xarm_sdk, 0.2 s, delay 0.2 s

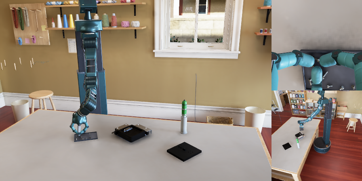R 508 -156 771, -9 -12 -99, 57 81 -15, 12, tips 0 -14 136, 12 7 136, -13 7 136. Base. Camera 2071 -161 1548, -92 24 -30, 26 97 -3
arm.set_servo_cartesian([507.6, -156.3, 770.8, -171.4, -0.1, 144.7])
arm.set_gripper_position(68)
arm.move_thumb(0.0, -13.7, 136.0)
arm.move_index(12.5, 7.2, 135.9)
arm.move_middle(-12.5, 7.2, 135.7)
base.move(0.0, 0.0, 0.0)

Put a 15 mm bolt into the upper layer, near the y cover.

arm.set_servo_cartesian([507.6, -155.0, 764.3, -171.4, -0.1, 144.8])
arm.set_gripper_position(26)
arm.move_thumb(0.0, -11.5, 135.8)
arm.move_index(10.1, 5.9, 135.0)
arm.move_middle(-10.2, 5.9, 135.0)
